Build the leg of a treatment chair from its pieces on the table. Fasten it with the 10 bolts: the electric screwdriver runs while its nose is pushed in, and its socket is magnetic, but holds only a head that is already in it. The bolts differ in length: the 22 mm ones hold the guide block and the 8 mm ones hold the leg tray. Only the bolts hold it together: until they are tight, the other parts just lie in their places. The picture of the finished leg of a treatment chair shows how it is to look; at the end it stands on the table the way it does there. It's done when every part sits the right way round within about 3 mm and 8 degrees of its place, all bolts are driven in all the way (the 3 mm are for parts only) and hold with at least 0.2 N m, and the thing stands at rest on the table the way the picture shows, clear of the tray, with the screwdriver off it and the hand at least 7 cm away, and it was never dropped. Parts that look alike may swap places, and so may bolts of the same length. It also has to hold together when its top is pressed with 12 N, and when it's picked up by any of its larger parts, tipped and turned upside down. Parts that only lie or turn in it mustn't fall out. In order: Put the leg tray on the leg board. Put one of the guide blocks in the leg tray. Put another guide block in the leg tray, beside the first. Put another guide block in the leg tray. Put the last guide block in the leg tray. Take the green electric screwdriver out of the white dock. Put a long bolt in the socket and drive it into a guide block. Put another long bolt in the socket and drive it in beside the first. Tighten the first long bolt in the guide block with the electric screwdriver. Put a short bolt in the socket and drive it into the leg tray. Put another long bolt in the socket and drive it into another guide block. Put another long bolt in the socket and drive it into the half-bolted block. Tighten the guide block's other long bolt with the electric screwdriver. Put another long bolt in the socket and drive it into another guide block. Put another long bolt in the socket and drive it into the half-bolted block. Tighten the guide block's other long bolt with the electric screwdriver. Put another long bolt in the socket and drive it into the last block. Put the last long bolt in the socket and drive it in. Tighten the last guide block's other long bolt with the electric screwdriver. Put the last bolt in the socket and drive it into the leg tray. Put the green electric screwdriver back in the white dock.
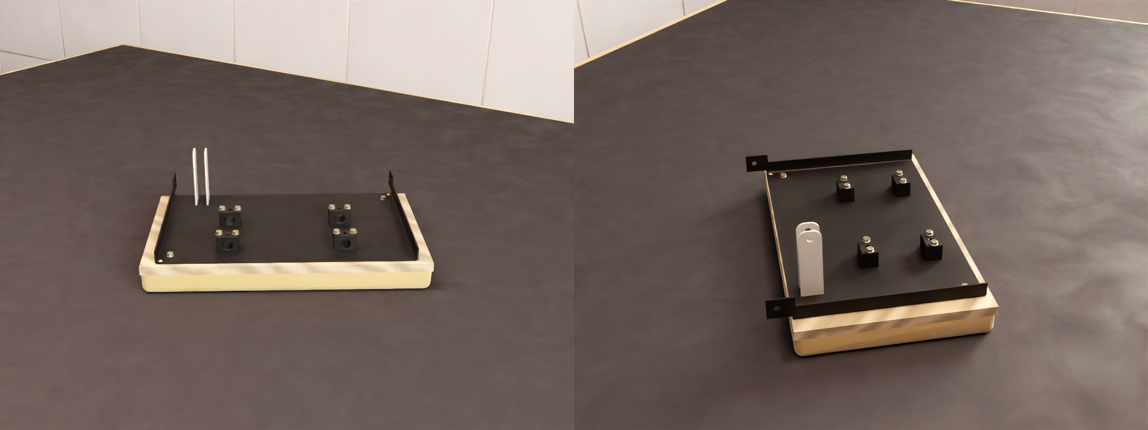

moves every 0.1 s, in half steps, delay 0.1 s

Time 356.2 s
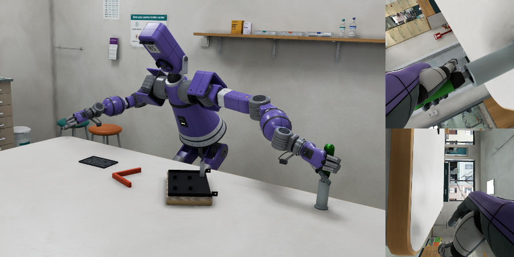C513 R330627761417549475512472405023t515520624i515573626m506543574r490541566e420597845 L632603567597526502498497600000t564404579i521446591m505452585r488454581e576570662

L500434502i501502497m500501496r500501496
L500430502i500502497m500501496
L500430502i500502497m500501496
L500434502i500502497m500501496r500501496
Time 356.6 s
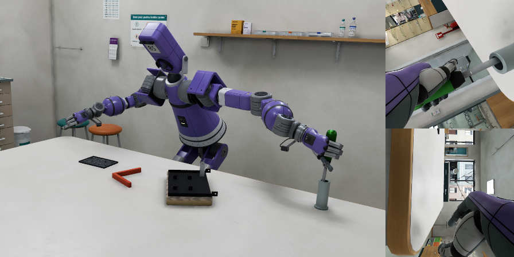C513 R330627761417549475512472405023t515520624i515573626m506543574r490541566e420597845 L632588567596526502498497600000t564404579i522448589m505454584r489456580e577565663

L500446502i500502497m500501496
L500462502i500502497m500501496
L500478500i500502497m500501496r500501496
Li500502497m500501496
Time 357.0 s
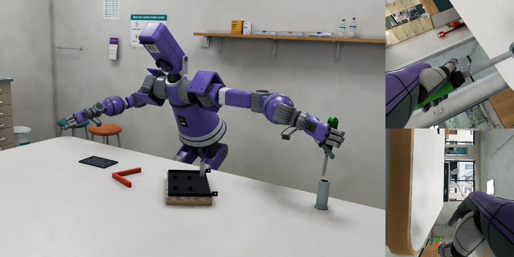C513 R330627761417549475512472405023t515520624i515573626m506543574r490541566e420597845 L632579567596526502498497600000t564404579i522450588m505455583r489457579e578564664

hold
L498500500i500502497m500501496r500500496
hold
Lm500501496r500500496
